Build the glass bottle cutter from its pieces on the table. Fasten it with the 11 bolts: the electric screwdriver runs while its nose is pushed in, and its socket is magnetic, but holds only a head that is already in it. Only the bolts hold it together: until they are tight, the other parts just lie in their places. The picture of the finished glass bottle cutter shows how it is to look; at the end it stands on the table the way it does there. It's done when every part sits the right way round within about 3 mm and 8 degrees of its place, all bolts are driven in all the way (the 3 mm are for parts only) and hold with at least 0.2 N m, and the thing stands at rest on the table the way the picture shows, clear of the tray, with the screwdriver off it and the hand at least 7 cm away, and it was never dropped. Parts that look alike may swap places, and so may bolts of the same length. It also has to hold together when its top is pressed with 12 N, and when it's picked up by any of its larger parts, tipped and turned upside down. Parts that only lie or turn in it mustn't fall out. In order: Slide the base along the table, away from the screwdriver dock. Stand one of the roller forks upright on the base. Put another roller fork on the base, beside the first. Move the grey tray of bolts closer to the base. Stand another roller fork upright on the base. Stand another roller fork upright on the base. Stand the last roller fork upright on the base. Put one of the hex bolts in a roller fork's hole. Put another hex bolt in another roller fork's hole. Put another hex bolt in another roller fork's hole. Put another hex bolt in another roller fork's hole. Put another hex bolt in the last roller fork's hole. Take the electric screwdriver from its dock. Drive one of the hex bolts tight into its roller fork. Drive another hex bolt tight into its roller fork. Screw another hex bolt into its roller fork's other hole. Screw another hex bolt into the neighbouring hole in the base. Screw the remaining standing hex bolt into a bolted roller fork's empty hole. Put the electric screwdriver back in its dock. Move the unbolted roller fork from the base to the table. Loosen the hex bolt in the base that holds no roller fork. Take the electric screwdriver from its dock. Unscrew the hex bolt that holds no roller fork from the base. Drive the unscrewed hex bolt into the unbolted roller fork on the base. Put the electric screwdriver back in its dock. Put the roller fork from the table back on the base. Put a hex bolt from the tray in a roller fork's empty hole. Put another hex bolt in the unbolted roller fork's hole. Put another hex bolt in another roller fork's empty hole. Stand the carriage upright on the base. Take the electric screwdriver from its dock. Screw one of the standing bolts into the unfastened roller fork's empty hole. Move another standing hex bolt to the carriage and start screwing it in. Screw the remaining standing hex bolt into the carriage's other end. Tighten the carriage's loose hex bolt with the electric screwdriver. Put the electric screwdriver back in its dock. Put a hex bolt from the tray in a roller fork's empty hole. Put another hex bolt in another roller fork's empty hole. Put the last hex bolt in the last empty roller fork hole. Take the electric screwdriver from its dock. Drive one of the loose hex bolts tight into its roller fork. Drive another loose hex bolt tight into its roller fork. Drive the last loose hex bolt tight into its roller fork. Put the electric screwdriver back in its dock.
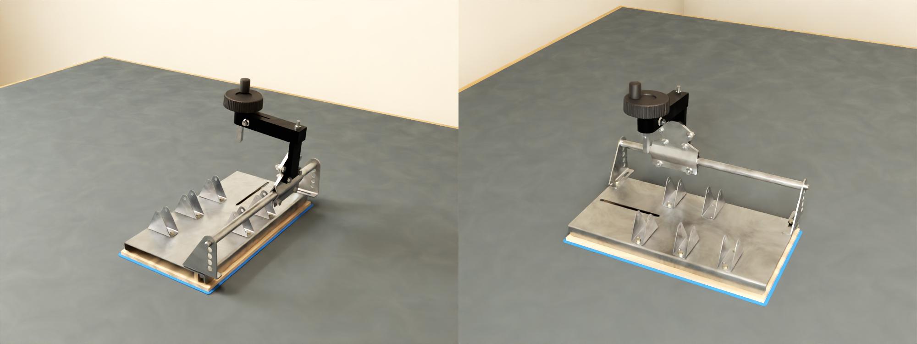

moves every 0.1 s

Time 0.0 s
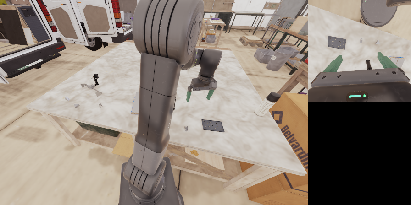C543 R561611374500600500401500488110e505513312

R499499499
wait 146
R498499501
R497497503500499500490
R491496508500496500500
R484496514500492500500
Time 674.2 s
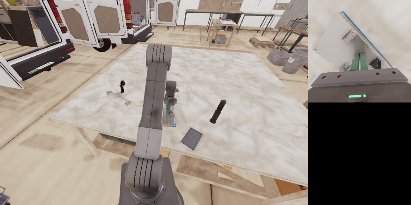C543 R528680419498600498575500434005e504549369

hold
hold
hold
hold
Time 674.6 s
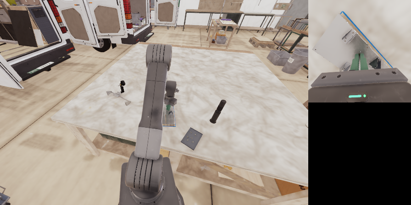C543 R528680419498600498575500434005e504549369

hold
hold
hold
hold
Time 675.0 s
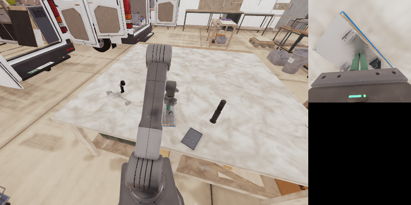C543 R528680419498600498575500434005e504549369

hold
hold
hold
hold
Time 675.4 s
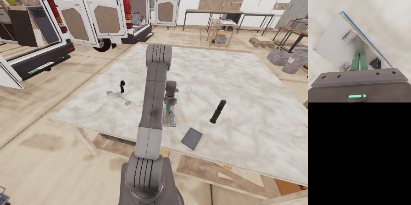C543 R528680419498600498575500434005e504549369

hold
hold
hold
hold
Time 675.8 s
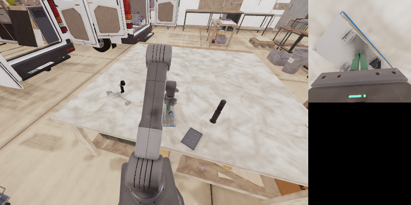C543 R528680419498600498575500434005e504549369

hold
hold
hold
hold
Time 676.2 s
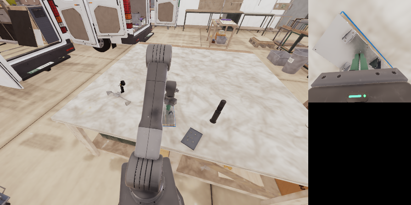C543 R528680419498600498575500434005e504549369

hold
hold
hold
hold
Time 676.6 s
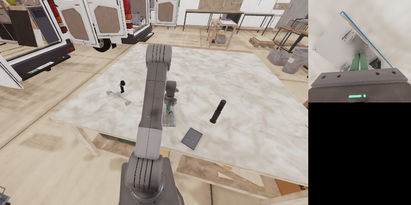C543 R528680419498600498575500434005e504549369

hold
hold
hold
hold
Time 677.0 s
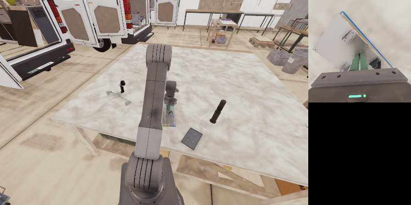C543 R528680419498600498575500434005e504549369

hold
hold
hold
hold
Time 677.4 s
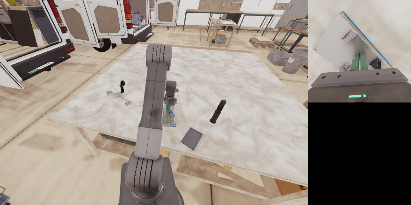C543 R528680419498600498575500434005e504549369

hold
hold
hold
hold
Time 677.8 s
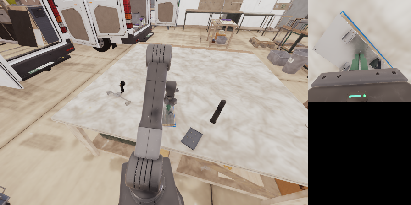C543 R528680419498600498575500434005e504549369

hold
hold
hold
hold
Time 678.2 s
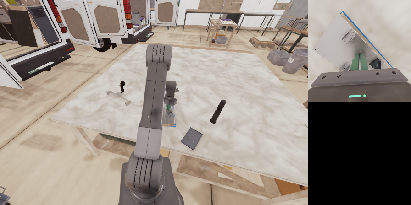C543 R528680419498600498575500434005e504549369

hold
hold
hold
hold
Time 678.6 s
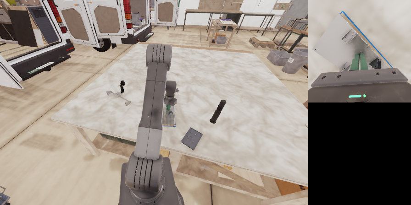C543 R528680419498600498575500434005e504549369

hold
R499510499
R499513499
R498515499
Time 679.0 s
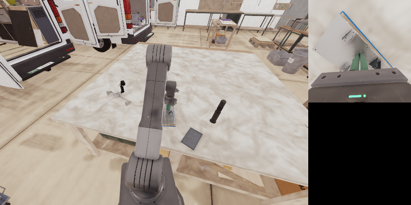C543 R529680420498600498575500434005e505550369

R498517499
R498518499
R499518499499499501500
hold
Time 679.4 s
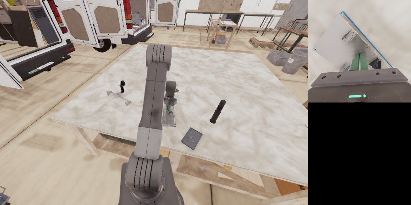C543 R529680420499600498575500434005e505550369

R499519499
hold
hold
hold
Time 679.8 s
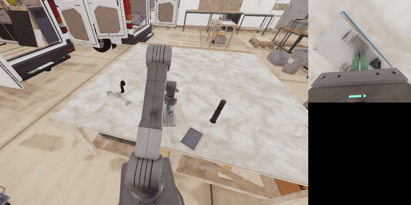C543 R529680420499600498575500434005e505550370

hold
R499519499498496501500
R499519498498493501500
R499518498499490501500
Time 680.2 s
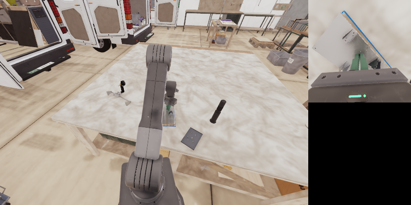C543 R529680420499600498577500436005e505550370

R499519498499489501500
R499519498498489501500
R499519498498489500500
R499519498498489501500
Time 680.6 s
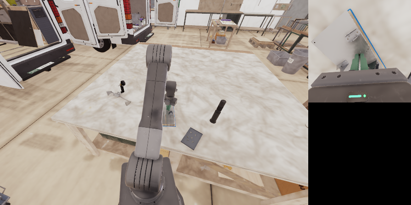C543 R529680420499600498586500449005e505550369

R499519498498490501500
R499519498498493501500
hold
hold
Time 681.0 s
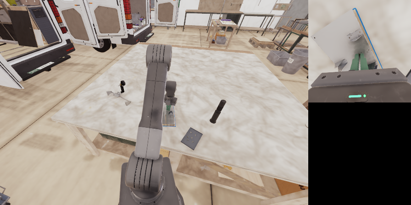C543 R529680420499600498590500457005e505550369

hold
hold
hold
hold
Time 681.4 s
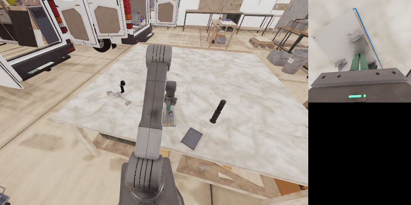C543 R529680420499600498590500457005e505550369

hold
hold
hold
hold
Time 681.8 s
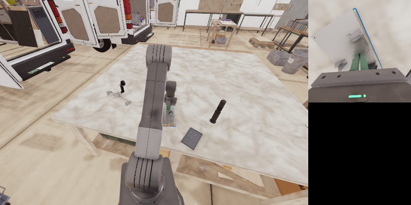C543 R529680420499600498590500457005e505550369

hold
hold
hold
hold
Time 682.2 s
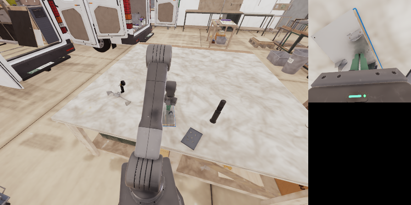C543 R529680420499600498590500457005e505550369

hold
hold
hold
hold
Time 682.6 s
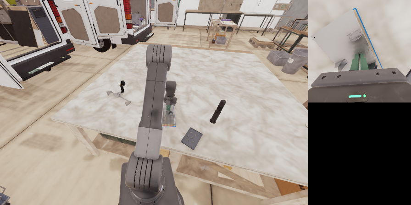C543 R529680420499600498590500457005e505550369

hold
hold
hold
hold
